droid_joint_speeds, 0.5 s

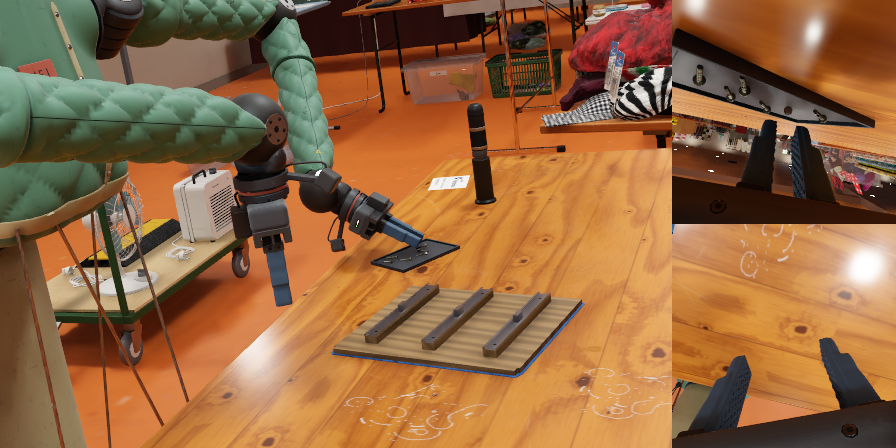R joints 95 54 -112 126 -99 74 43, 600 -211 202, 0 -1 -100, 50 -87 1, 60. L joints 42 82 -97 126 -31 -52 -66, 541 454 31, 86 4 -51, -5 100 0, 15. Torso joints 754. Camera 1190 -1274 635, -41 87 -29, 91 38 -15

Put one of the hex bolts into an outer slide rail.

[0.00, 0.00, 0.00, 0.00, 0.00, 0.00, 0.00, 0.46, -0.02, -0.02, 0.00, -0.03, -0.03, 0.00, 0.02, 0.87, 0.000]
